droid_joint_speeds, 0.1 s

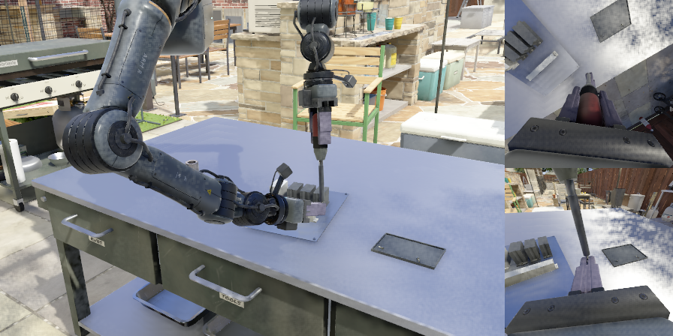R joints -23 47 -41 105 17 11 -168, 339 -170 107, 78 56 -29, 62 -76 21, 2. L joints 100 -2 -114 105 -50 -2 33, 346 -122 265, 3 -25 -97, 28 -93 25, 34. Torso joints 536. Base. Camera 212 -1180 601, -2 93 -36, 100 1 -3

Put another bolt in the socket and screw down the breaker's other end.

[-0.03, 0.13, 0.03, 0.26, -0.06, -0.43, 0.03, 1.00, -0.11, 0.05, 0.16, 0.00, -0.20, -0.06, 1.17, 0.89, -0.016, 0.000, 0.000, 0.00]
